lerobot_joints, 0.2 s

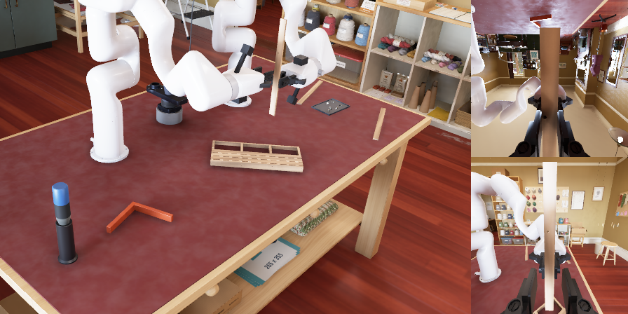R joints 2 -2 -1 132 89 89 -130, 471 -76 350, -1 100 -2, 100 1 0, 34. L joints 34 4 -26 133 97 86 44, 471 29 305, -1 -100 -1, 100 -1 0, 20. Camera 1329 -1255 915, -53 68 -51, 76 65 8
{"right_j1.pos": 2.4, "right_j2.pos": -1.9, "right_j3.pos": -1.0, "right_j4.pos": 131.6, "right_j5.pos": 89.3, "right_j6.pos": 88.7, "right_j7.pos": -129.9, "right_grip.pos": 38, "left_j1.pos": 34.3, "left_j2.pos": 4.3, "left_j3.pos": -26.3, "left_j4.pos": 132.6, "left_j5.pos": 96.7, "left_j6.pos": 85.9, "left_j7.pos": 43.7, "left_grip.pos": 22}

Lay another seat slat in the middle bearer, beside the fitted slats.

{"right_j1.pos": 4.2, "right_j2.pos": -2.1, "right_j3.pos": 0.8, "right_j4.pos": 132.6, "right_j5.pos": 93.2, "right_j6.pos": 85.9, "right_j7.pos": -130.6, "right_grip.pos": 38, "left_j1.pos": 34.8, "left_j2.pos": 4.2, "left_j3.pos": -25.8, "left_j4.pos": 132.5, "left_j5.pos": 97.4, "left_j6.pos": 85.0, "left_j7.pos": 43.7, "left_grip.pos": 17}
